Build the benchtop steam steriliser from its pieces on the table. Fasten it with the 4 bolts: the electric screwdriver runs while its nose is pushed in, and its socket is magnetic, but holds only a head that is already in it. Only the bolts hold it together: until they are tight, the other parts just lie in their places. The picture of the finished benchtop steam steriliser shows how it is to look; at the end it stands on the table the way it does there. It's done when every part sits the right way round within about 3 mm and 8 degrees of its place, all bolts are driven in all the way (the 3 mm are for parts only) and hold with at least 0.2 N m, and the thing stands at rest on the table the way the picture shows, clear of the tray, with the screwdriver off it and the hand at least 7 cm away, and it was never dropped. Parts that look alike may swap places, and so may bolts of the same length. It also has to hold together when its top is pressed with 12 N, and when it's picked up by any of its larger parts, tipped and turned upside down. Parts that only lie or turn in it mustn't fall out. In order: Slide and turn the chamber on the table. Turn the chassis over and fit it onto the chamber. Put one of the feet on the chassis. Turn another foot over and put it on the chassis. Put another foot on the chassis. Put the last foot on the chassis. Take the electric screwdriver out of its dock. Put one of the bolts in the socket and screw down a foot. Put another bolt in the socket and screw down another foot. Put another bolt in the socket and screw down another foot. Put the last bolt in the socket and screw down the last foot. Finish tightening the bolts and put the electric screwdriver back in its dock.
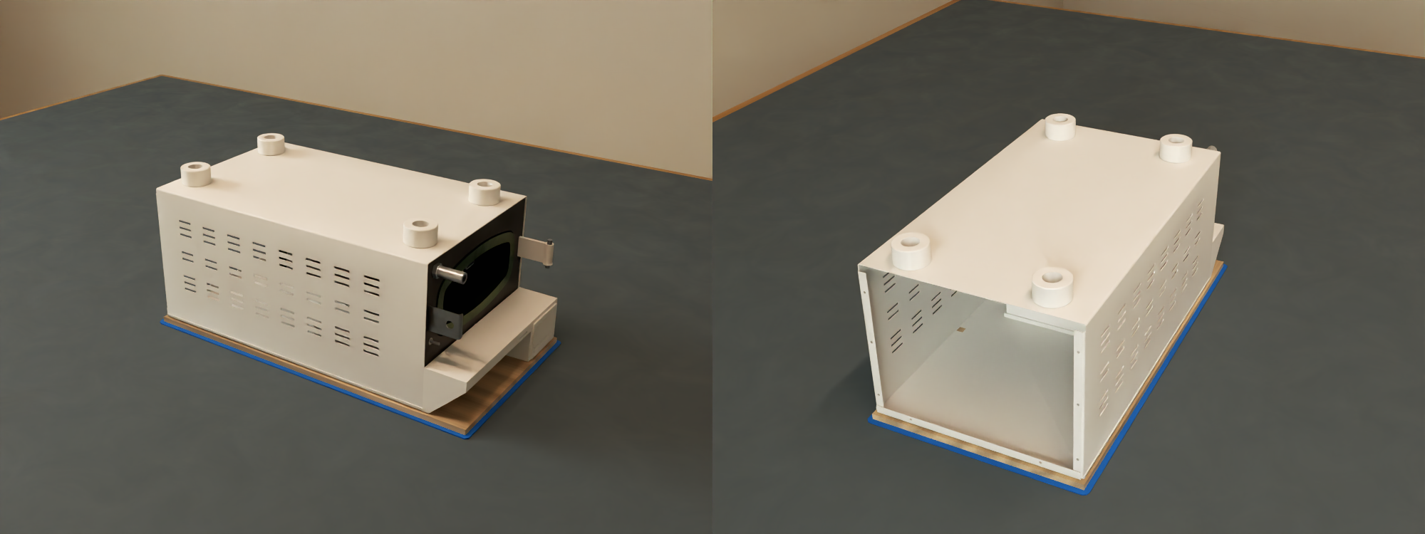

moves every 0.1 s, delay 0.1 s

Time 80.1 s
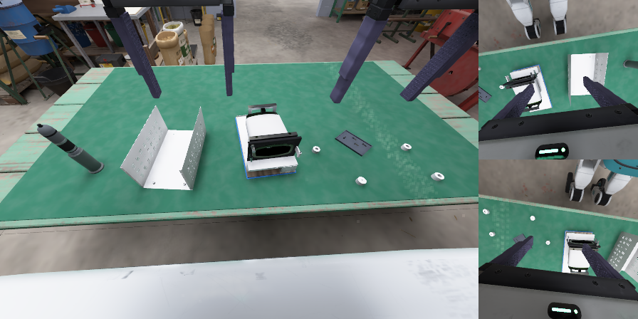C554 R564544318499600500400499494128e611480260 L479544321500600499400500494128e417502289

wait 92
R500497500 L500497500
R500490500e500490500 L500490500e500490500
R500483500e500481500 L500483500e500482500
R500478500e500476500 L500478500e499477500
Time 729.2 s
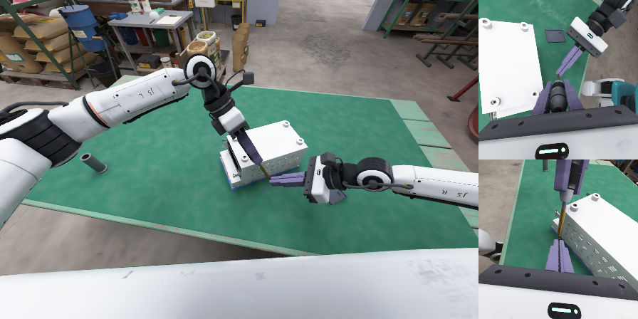C554 R530621314431567528538500593002e634545259 L516596321551583479528461412030e418549295

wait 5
L501500500
L502502499
L503504498
L503504498
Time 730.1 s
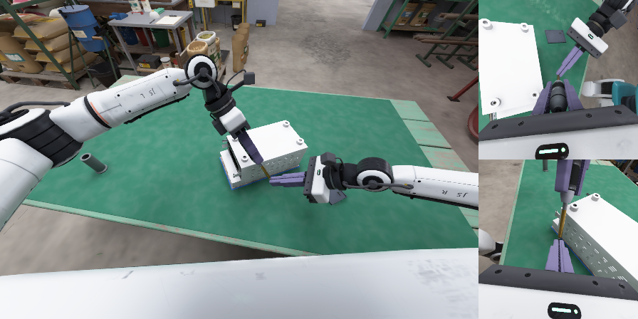C554 R530621314431567528538500593002e634545259 L517596320551583480528461412030e418549295

L503504499
L504505499
L504506499
L503505498
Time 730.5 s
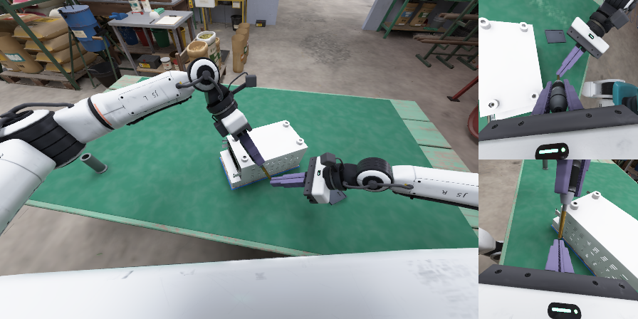C554 R531622314432568527538501593002e634545259 L518598320551583479528461412030e419550295

L502504498
hold
hold
hold
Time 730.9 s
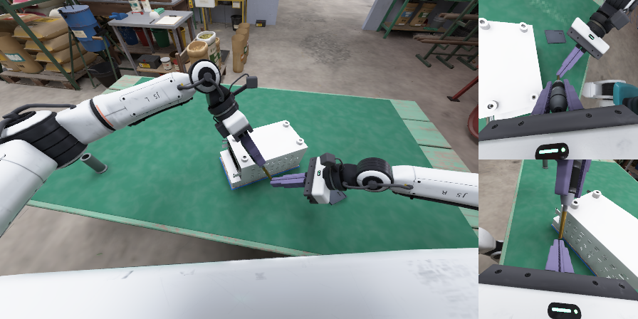C554 R531622314432568527538501593001e634545259 L518598320552583480528461412030e419550295

hold
hold
hold
hold
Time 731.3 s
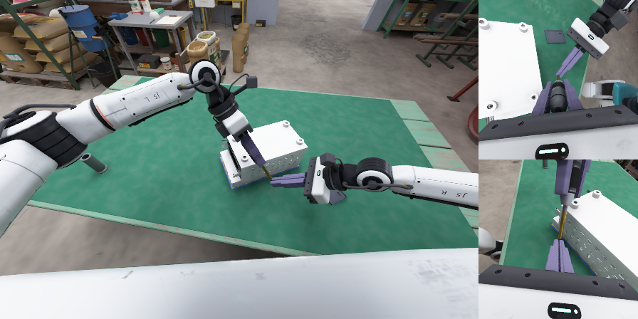C554 R531622314432568527538501593001e634545259 L518598320552583479528461412030e419550295

hold
hold
R496495501501499502500
hold
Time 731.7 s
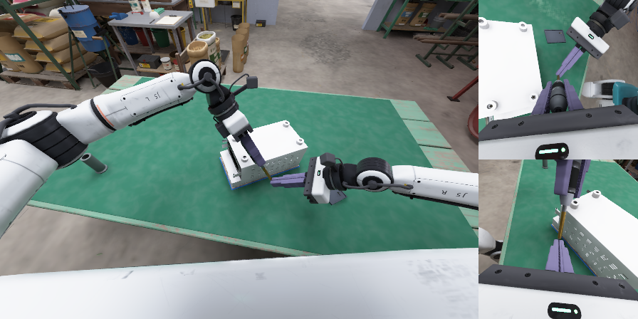C554 R531622314432568527538501593002e634545259 L518598320551583479528461412030e419550295

hold
R497495501
hold
hold
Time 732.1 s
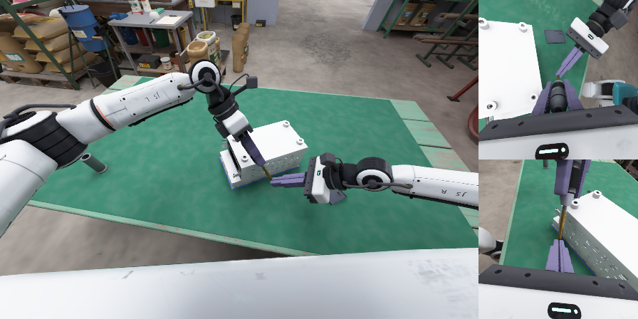C554 R531622314432568527537501593001e634545259 L518598320552583479528461412030e419550295

hold
hold
hold
L500501499
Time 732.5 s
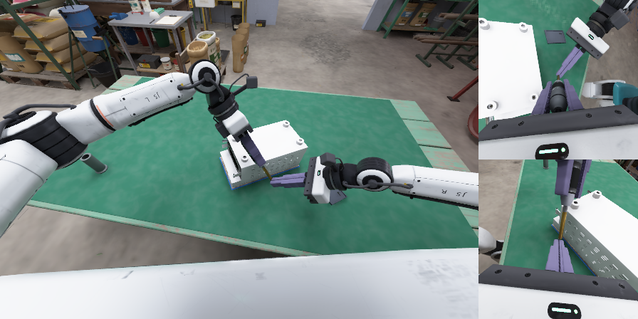C554 R531622314432568527537501593002e634545259 L518598320552583479528461412030e419550295

L497498500
L495495501
L495493501
L494492501
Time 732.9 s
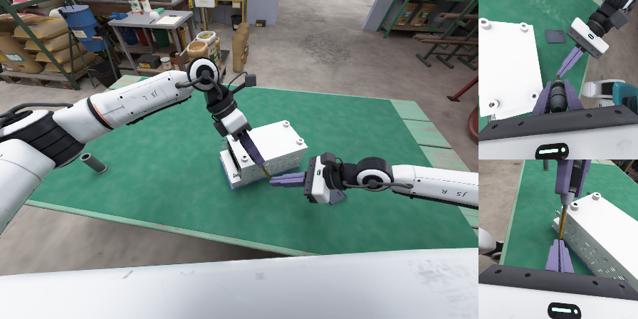C554 R530621314430566527537500593002e634545259 L517597321551583480528461412030e418549295

L492493501
L492496500
hold
hold
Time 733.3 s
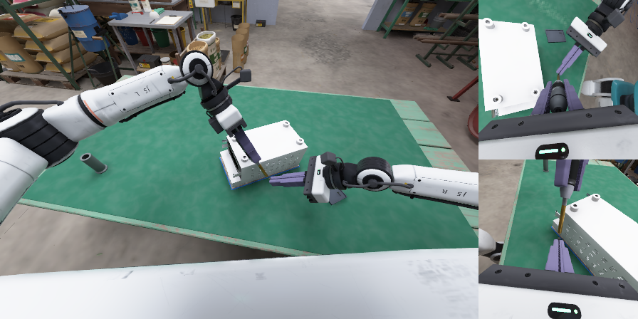C554 R530621314430566527537500593002e634545259 L514594321551583480528461412030e416548294

hold
L500499500
hold
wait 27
L504501500
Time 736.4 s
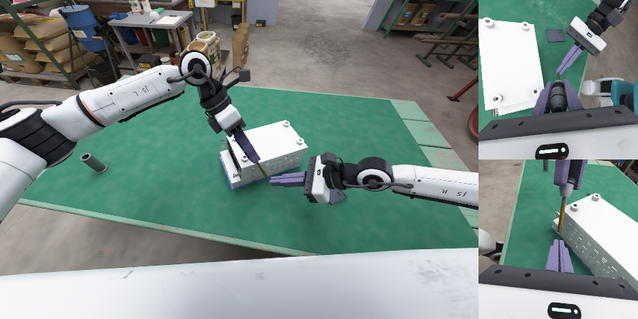C554 R530621314431567527537500593002e634545259 L514594321551583480528461412030e416548294

L508504499
L507504499
hold
hold
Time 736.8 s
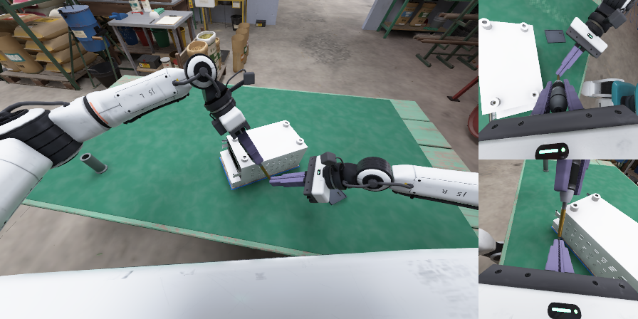C554 R530621314431567527537500593002e634545259 L516596320551583479528461412030e418549295

hold
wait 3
L500500500
L501501499
L502503499
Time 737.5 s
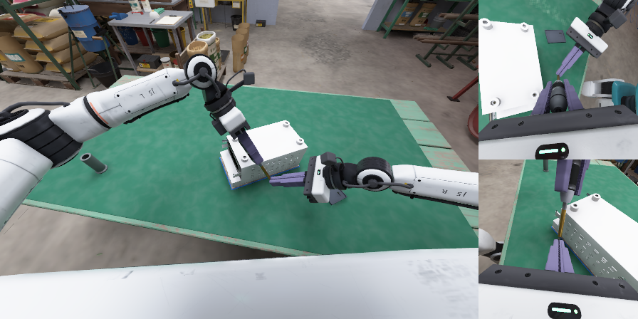C554 R530621314431567527537500593002e634545259 L516596320551583480528461412030e418549295

L503504498
L503505498
L503505499
L504506499
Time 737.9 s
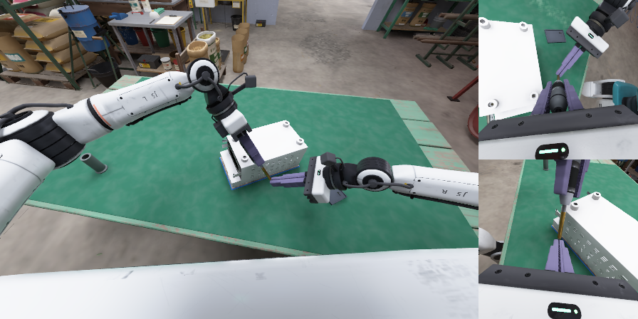C554 R530622314431567527537501593002e634545259 L517598320551583479528461412030e419550295

L504507498
L503506498
hold
hold
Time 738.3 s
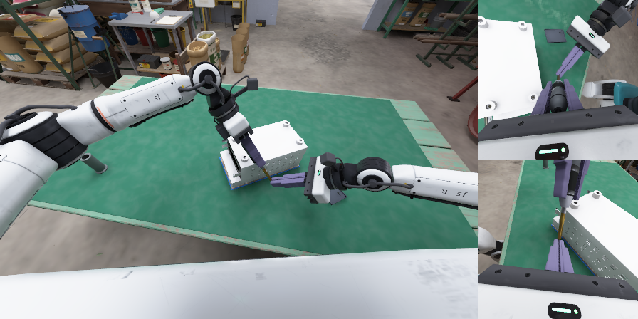C554 R531622314432568527537501593001e634545259 L518599320551583479528461412030e420550295

hold
hold
hold
hold
hold
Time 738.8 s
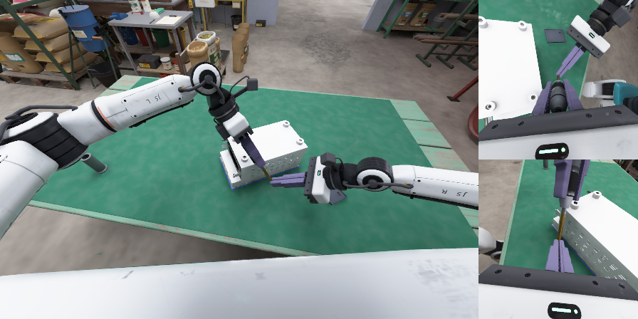C554 R531622314431568527537501593002e634545259 L518599320551583479528461412030e419551295

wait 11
R497496501501500501518
hold
L500501499
L500500499
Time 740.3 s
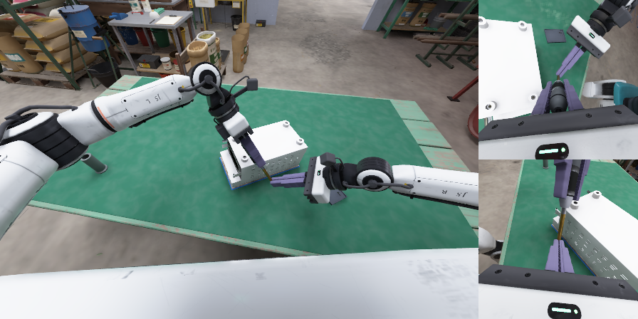C554 R531622314432568527537500593002e634545259 L518599320551583479528461412030e419551295

L500499499
L499497500
L498497501
hold
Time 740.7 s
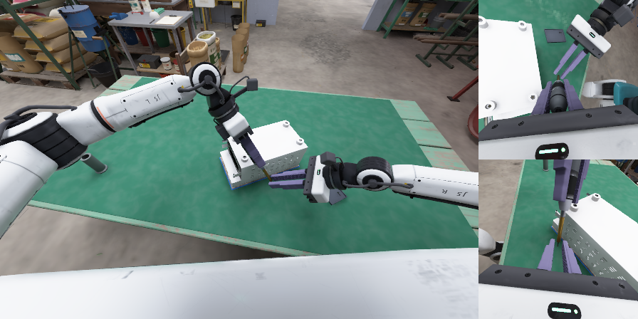C554 R530621314431567528537500593020e634545259 L518599320551583480528461412030e419550295

hold
L500499500
hold
hold
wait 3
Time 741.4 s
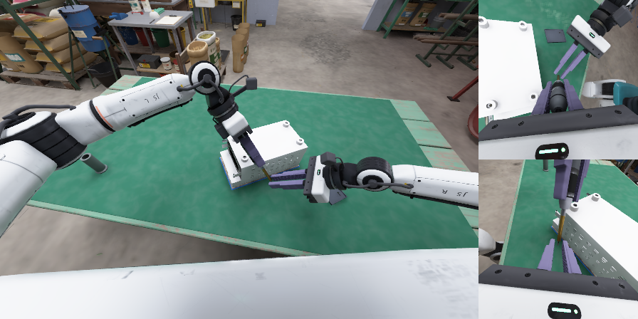C554 R530621314431567528537500593020e634545259 L518598320551583480528461412030e419550295

hold
hold
hold
hold
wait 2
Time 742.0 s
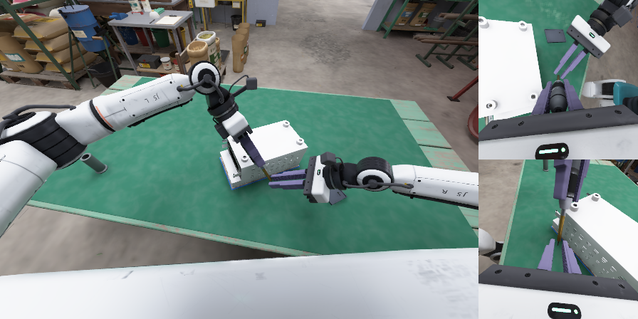C554 R530621314431567528537500593020e634545259 L518598320551583480528461412030e419550295

hold
hold
hold
hold
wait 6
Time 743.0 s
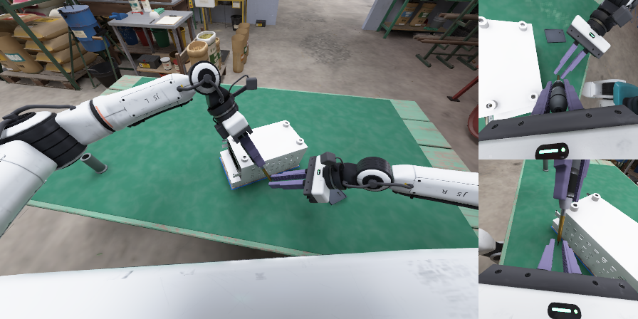C554 R530621314431567528537500593020e634545259 L518599320551583480528461412030e419550295

hold
hold
hold
hold
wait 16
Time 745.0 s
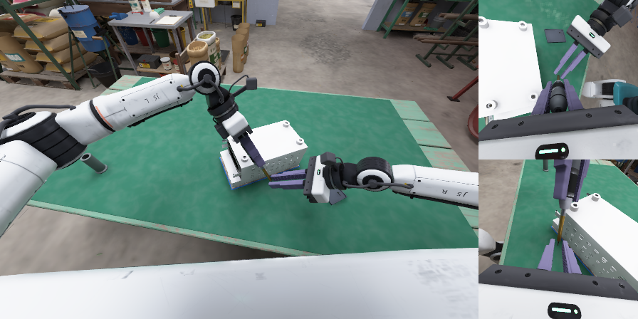C554 R530621314431567528537500593020e634545259 L518599320551583480528461412030e419550295

hold
hold
hold
hold
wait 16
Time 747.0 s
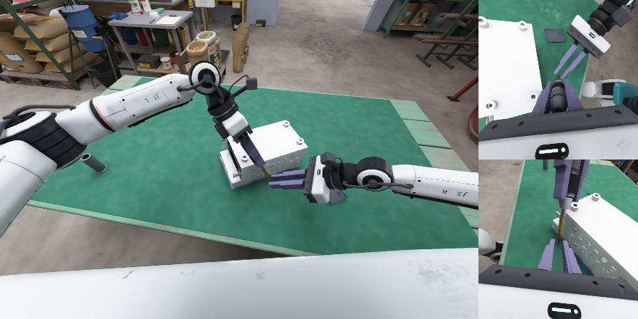C554 R530621314431567528537500593020e634545259 L518599320551583480528461412030e419550295

hold
hold
hold
hold
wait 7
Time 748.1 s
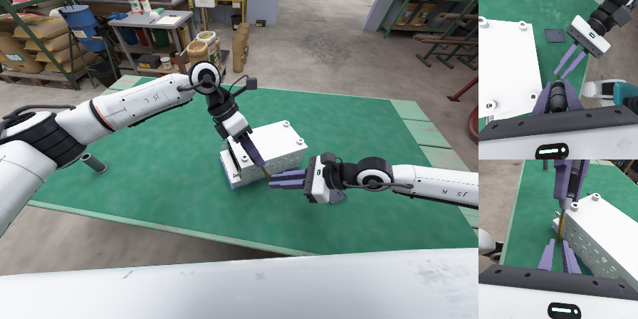C554 R530621314431567528537500593020e634545259 L518599320551583480528461412030e419550295

hold
hold
hold
hold
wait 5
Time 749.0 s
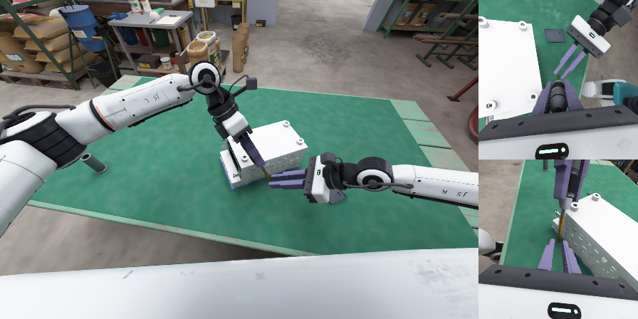C554 R530621314431567528537500593020e634545259 L518599320551583480528461412030e419550295

hold
hold
hold
hold
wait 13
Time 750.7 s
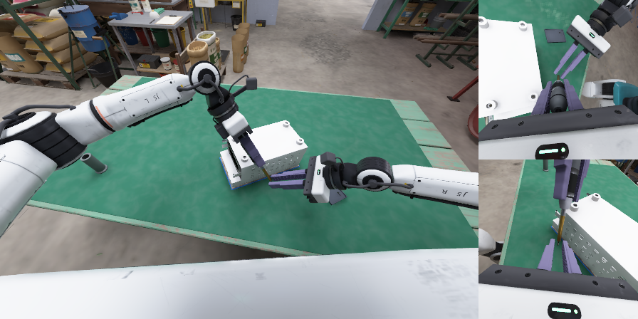C554 R530621314431567528537500593020e634545259 L518599320551583480528461412030e419550295

hold
hold
hold
hold
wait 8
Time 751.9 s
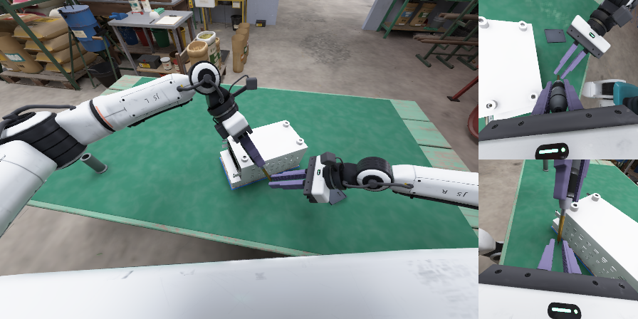C554 R530621314431567528537500593020e634545259 L518599320551583480528461412030e419550295

hold
hold
hold
hold
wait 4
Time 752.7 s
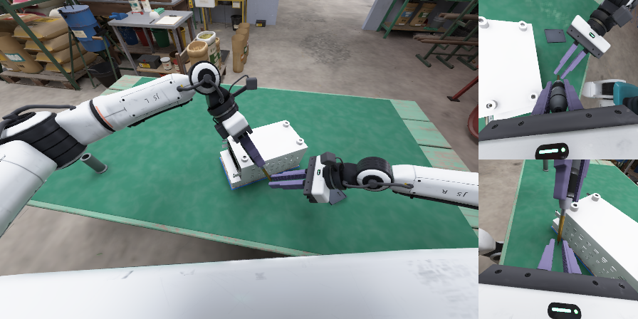C554 R530621314431567528537500593020e634545259 L518599320551583480528461412030e419550295

hold
R504496498 L497495501
R511489496 L492488503499499500500
R510482499499500497500 L483482504498497501500
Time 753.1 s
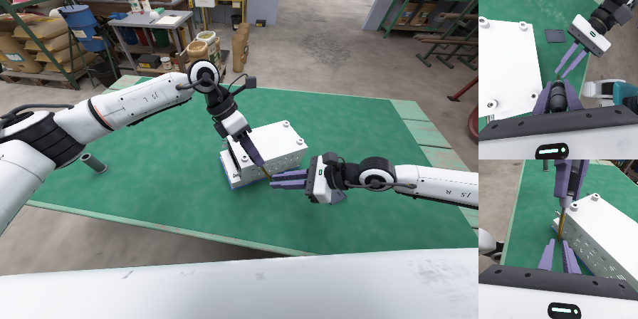C554 R532619313431567528537500593020e635544256 L516596320551583479529461413030e418549295

R500477508497500493500 L473478503497494503500
R488478519495499488500e487494534 L464477504496492504500
R479483527493499484500 L458477507496490505500
R476488532493500483500 L455479511496489506500
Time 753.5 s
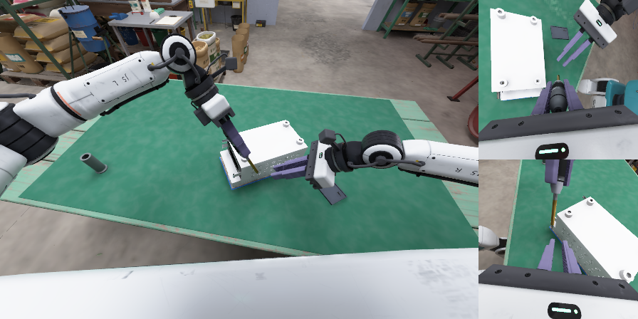C554 R528609321443579522536501593020e630540269 L501586322549585481541458419030e408543292

R475492532494501483500 L455481515496489508500
R475494531494500483490e448485558 L455484517497490509500
R475494531493500483500 L455486519499491510500e490483495
R475492531494500482500e437484543 L454487519500491511500
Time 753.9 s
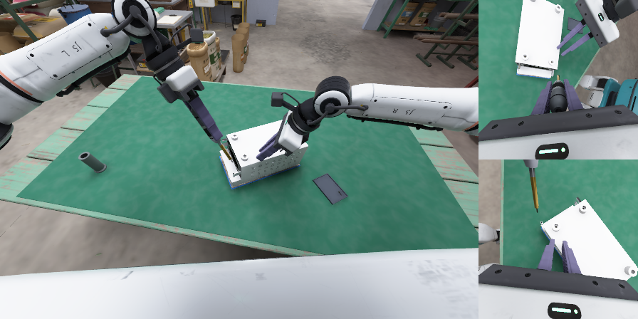C554 R517605334466593512537501593020e607533294 L481578330540590484558462428030e402535289

R475492531494500483500 L453486520502492513500e493478496
R476493529494500483500 L453489521503494514500
R477491529495500484500 L454488525505495515500
R480496523496500487500 L456495526505495516500
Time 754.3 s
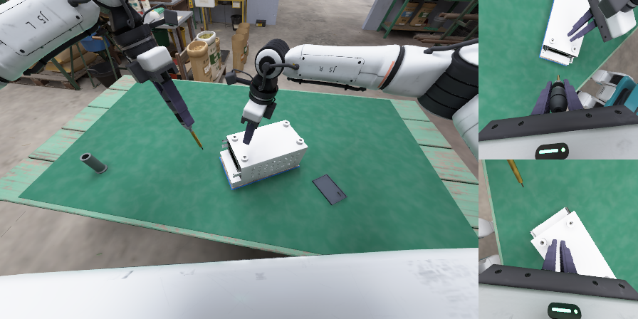C554 R506603347491600502536501593009e576528307 L461574339522597492572478434030e400528288

R485497517498500491500 L461498529505496515500
R493498510499500494500 L470501526505498513500
R498499505 L479501520504499510500
L488500512503500506500
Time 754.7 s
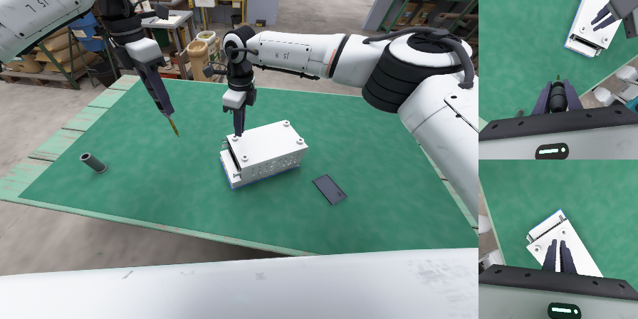C554 R502601352501600499536501593009e561528307 L446574350503600499577497436030e404524289

hold
L499500501
hold
hold
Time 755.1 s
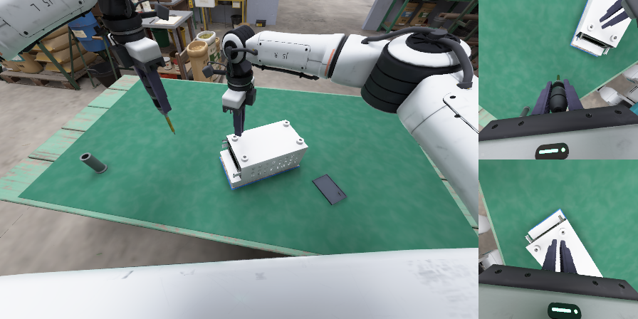C554 R502601352500600499536500593009e561528308 L445574351502600500577499436030e404524290

hold
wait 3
R502500500 L502499500 B500500494
R507500500500502500500 L508499503500501500500 B500500484
R516500500500503500500 L516499506500503501500 B500500472
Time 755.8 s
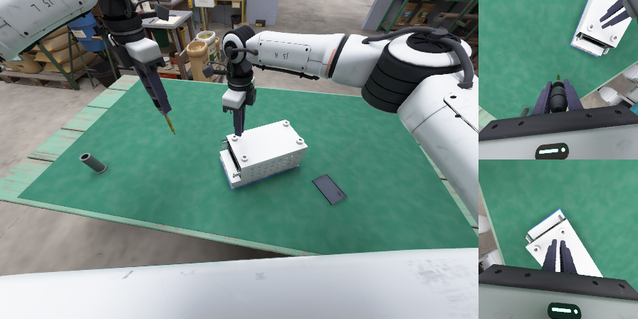C554 R503601352501600499537500593009e564528307 L446574352502600500577499436030e406524291

R522500500500504500500 L522499508500505501500 B500500461
R523500499500505500500 L524498508500505501500 B500500452
R522500498500505500500 L522498507500504500500 B500500444
R520500498500504500500 L520499506501504500500 B500500436
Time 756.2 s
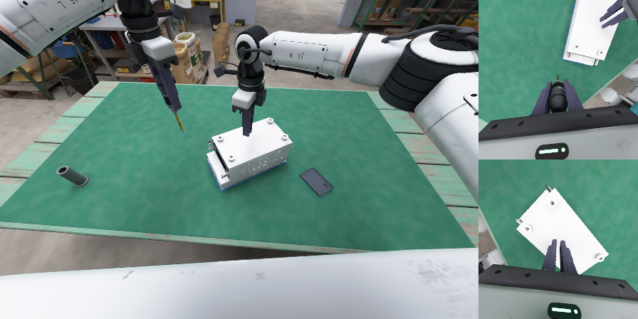C554 R511601352501600500543500590009e574527305 L455574355501600499572499431030e416523296

R517500498499503500500 L518499506501504500500 B500500430
R514500498499503500500 L515499505501503500500 B500500426
R511500498 L512499503500502500500 B500500424
R507499499500502500500 L508499502 B500500424
